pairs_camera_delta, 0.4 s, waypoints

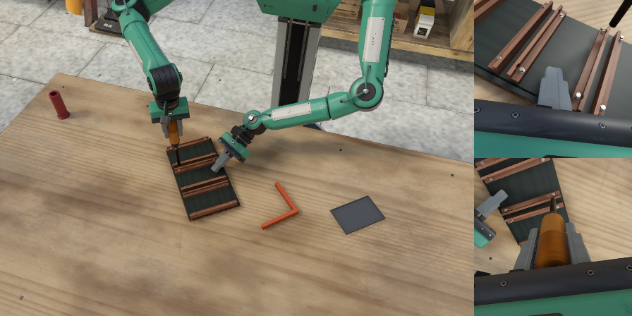R -198 -79 1248, 0 64 77, -97 17 -14, 33. L -74 35 1387, -66 75 4, -64 -59 49, 0. Base. Camera 1122, 0 -64 -77

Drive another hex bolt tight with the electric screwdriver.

R: position x=-2 y=+14 z=+1 rotation rx=+0.1 ry=+0.0 rz=+0.0 grip=-10 | L: position x=+2 y=+7 z=+8 rotation rx=+0.9 ry=+0.8 rz=-0.8 grip=+3
